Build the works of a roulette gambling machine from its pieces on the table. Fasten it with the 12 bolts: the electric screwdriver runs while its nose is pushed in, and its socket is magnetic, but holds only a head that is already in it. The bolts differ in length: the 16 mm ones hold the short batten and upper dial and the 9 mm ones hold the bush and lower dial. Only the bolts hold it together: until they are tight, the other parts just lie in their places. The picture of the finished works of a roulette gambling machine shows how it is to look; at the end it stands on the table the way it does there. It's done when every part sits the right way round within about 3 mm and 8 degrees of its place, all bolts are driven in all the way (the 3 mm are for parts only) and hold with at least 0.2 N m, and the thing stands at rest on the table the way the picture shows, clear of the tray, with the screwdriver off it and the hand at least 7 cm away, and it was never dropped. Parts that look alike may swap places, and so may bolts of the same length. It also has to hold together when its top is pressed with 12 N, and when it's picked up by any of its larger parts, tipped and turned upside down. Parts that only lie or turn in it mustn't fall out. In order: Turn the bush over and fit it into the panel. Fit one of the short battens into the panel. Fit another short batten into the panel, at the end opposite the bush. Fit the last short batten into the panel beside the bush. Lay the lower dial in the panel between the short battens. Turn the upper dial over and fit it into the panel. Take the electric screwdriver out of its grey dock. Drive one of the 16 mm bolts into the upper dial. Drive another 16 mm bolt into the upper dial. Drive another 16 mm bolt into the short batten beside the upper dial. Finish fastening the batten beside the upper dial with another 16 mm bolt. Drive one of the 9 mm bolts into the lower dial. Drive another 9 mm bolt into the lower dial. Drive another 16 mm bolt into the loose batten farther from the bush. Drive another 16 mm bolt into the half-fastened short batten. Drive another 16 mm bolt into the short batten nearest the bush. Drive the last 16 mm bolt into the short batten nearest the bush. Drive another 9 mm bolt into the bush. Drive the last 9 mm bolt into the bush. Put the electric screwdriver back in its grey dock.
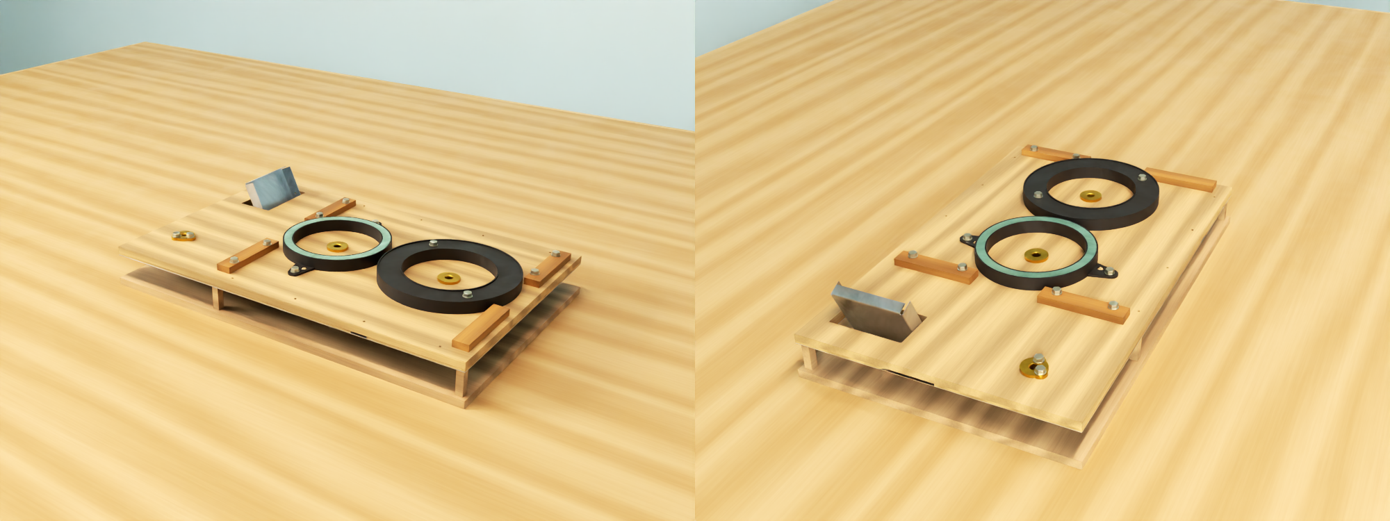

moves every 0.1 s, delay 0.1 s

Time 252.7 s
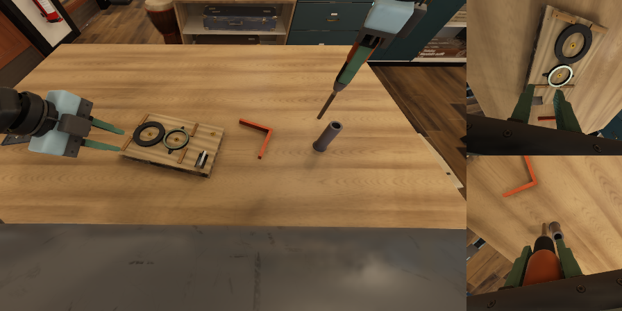C559 R561554329499600501552500585037e611506271 L430581305531590531517462591030e354547239

B500533500
B500534499
B500535499
B500536500
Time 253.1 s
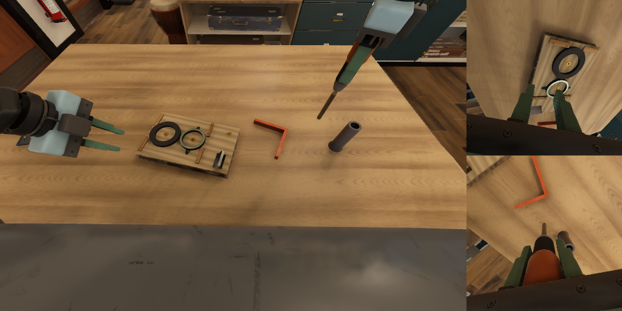C559 R558556334499600501551500586037e609508277 L427583308531590532516462591030e352549241

B500538500
B500539500
B500539500
B500539500
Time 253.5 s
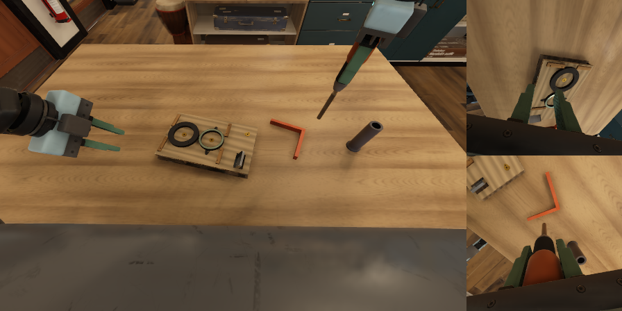C560 R557556331499600501551500586037e607508274 L426583306531590532516462591030e351549239

B500539500
B500539500
B500538500
B500537500
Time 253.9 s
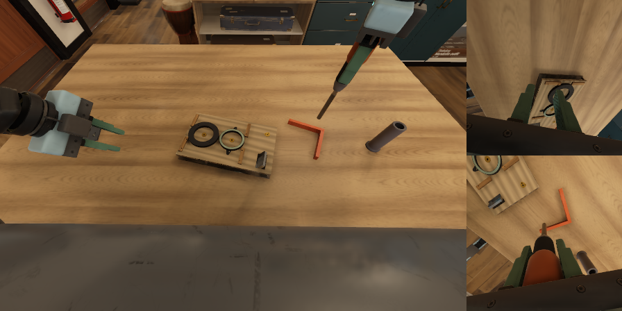C559 R556557336499600501551500586037e606508279 L425583311531590532515462591030e350550244

B500536500
B500536500
B501534500
B501532499
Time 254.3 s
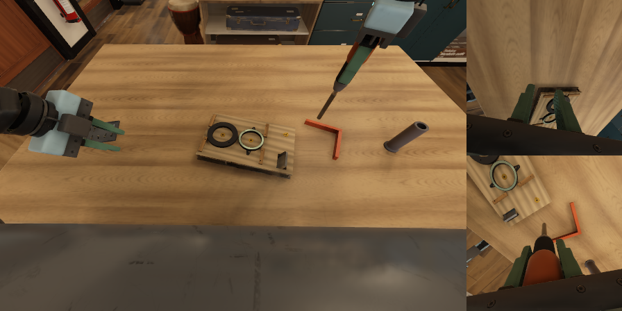C560 R559556333499600501551500586037e610508276 L429583308531590531516462591030e353549241

B500530499
B500528500
R500499499 B500526500
B500524500
